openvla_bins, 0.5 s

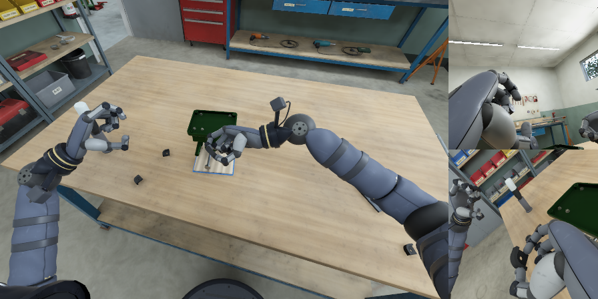R -34 18 499, -74 67 -8, -56 -55 62, 13, tips 18 27 107, 18 65 108, 7 45 62, -10 43 56, -22 42 51. L -222 -53 465, 90 -14 42, -6 89 44, 22, tips 17 -21 106, 17 -73 107, 7 -44 74, -10 -40 66, -21 -39 60. Base. Head 7 50. Camera 636, 0 -64 -77

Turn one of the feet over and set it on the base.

83 98 110 78 106 177 0 128 128 128 128 128 128 128 128 128 128 128 128 128 128 128 170 122 130 139 122 137 59 128 128 128 128 128 128 128 128 128 128 128 128 128 128 128 128 128 128 128 128
